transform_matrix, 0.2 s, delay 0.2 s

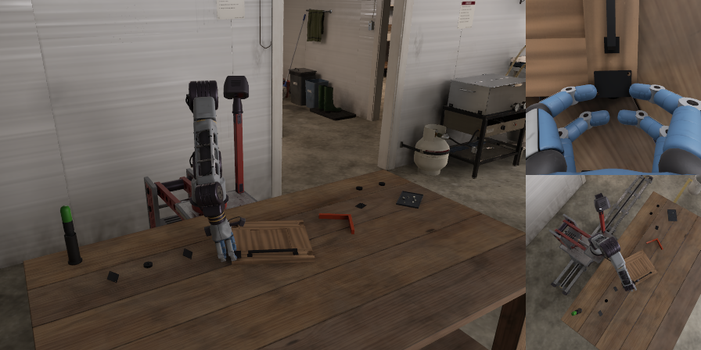R 806 -129 14, 10 21 -97, 90 -43 0, 39, tips 18 -27 131, 18 27 131, -18 13 127, -18 -13 127. Base. Camera 2031 -683 881, -81 45 -38, 49 87 0
matrix: 0.414 0.904 0.103 0.806 0.879 -0.427 0.212 -0.129 0.236 0.003 -0.972 0.014; gripper: 0.039; thumb: 0.018 -0.027 0.131; index: 0.018 0.027 0.131; middle: -0.018 0.013 0.127; ring: -0.018 -0.013 0.127
base: 0.000 0.000 0.000

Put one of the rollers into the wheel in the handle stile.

matrix: 0.414 0.904 0.104 0.805 0.878 -0.427 0.217 -0.128 0.240 0.002 -0.971 0.010; gripper: 0.024; thumb: 0.018 -0.020 0.128; index: 0.018 0.016 0.127
